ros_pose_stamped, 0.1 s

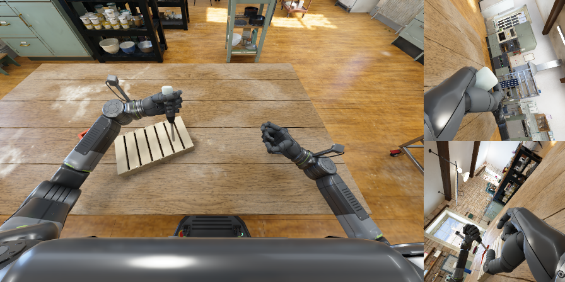R 373 -171 925, -6 97 21, 100 6 0, 30, tips 16 16 107, 16 78 107, 6 44 74, -10 40 66, -21 39 59. L 461 97 1005, -37 -90 24, -87 43 26, 0, tips 35 -63 103, 20 -37 69, 5 -35 69, -9 -31 64, -22 -30 62. Base. Head 0 53. Camera 102 0 1325, 53 0 -85, 0 -100 0
right_pose: {position: {x: 0.3732, y: -0.1707, z: 0.9247}, orientation: {x: -0.429, y: -0.458, z: -0.533, w: 0.568}}
right_gripper: {position: 0.0298}
right_thumb: {thumb_x: 0.0159, thumb_y: 0.0160, thumb_z: 0.1069}
right_index: {index_x: 0.0160, index_y: 0.0777, index_z: 0.1073}
right_middle: {middle_x: 0.0058, middle_y: 0.0439, middle_z: 0.0742}
right_ring: {ring_x: -0.0100, ring_y: 0.0400, ring_z: 0.0659}
right_little: {little_x: -0.0211, little_y: 0.0391, little_z: 0.0593}
left_pose: {position: {x: 0.4615, y: 0.0972, z: 1.0049}, orientation: {x: 0.408, y: -0.461, z: 0.347, w: 0.707}}
left_gripper: {position: 0.0000}
left_thumb: {thumb_x: 0.0348, thumb_y: -0.0633, thumb_z: 0.1028}
left_index: {index_x: 0.0195, index_y: -0.0366, index_z: 0.0688}
left_middle: {middle_x: 0.0054, middle_y: -0.0351, middle_z: 0.0687}
left_ring: {ring_x: -0.0091, ring_y: -0.0313, ring_z: 0.0641}
left_little: {little_x: -0.0217, little_y: -0.0299, little_z: 0.0621}
base: {forward: 0.0000, left: 0.0000, turn_left: 0.000}
head: {pan: 0.001, tilt: 0.931}

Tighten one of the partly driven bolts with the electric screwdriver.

right_pose: {position: {x: 0.3731, y: -0.1707, z: 0.9247}, orientation: {x: -0.429, y: -0.457, z: -0.533, w: 0.568}}
right_gripper: {position: 0.0294}
right_thumb: {thumb_x: 0.0152, thumb_y: 0.0160, thumb_z: 0.1068}
right_index: {index_x: 0.0156, index_y: 0.0777, index_z: 0.1072}
right_middle: {middle_x: 0.0058, middle_y: 0.0440, middle_z: 0.0743}
right_ring: {ring_x: -0.0100, ring_y: 0.0399, ring_z: 0.0659}
right_little: {little_x: -0.0205, little_y: 0.0393, little_z: 0.0592}
left_pose: {position: {x: 0.4746, y: 0.1160, z: 1.0157}, orientation: {x: 0.422, y: -0.497, z: 0.363, w: 0.665}}
left_thumb: {thumb_x: 0.0340, thumb_y: -0.0653, thumb_z: 0.1017}
left_index: {index_x: 0.0208, index_y: -0.0456, index_z: 0.0558}
left_middle: {middle_x: 0.0051, middle_y: -0.0461, middle_z: 0.0597}
left_ring: {ring_x: -0.0103, ring_y: -0.0433, ring_z: 0.0536}
left_little: {little_x: -0.0220, little_y: -0.0410, little_z: 0.0472}
